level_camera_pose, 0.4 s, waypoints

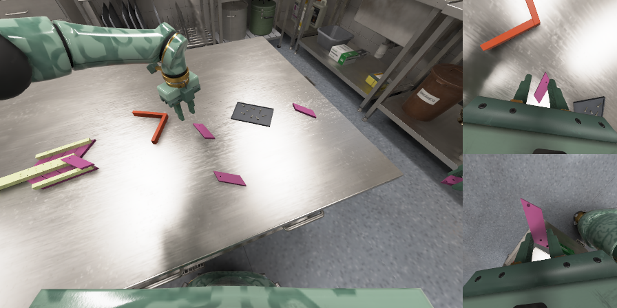R 575 412 196, 0 100 0, -36 0 -93, 27. L -150 410 440, -2 100 2, 68 0 73, 34. Base. Head 0 56. Camera 480, 0 83 56, 100 0 0
R644603299500600500464500407027 L463603360498600502568500573034 B500500500 E500500

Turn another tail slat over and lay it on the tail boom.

R643602299501600500464500407000 L462602360498600503568499573034 B502496491
